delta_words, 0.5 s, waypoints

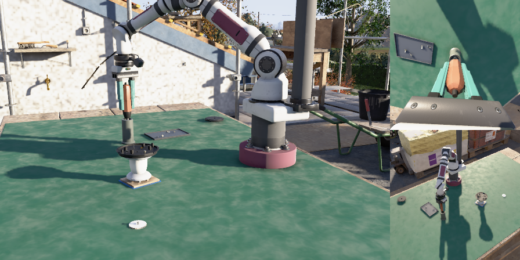R -236 258 1389, 0 100 1, -78 0 -63, 29. Camera 391, 0 24 97, 100 1 0

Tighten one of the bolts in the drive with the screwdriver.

R right 3 up 81 near 22 tipnear 1 close 29
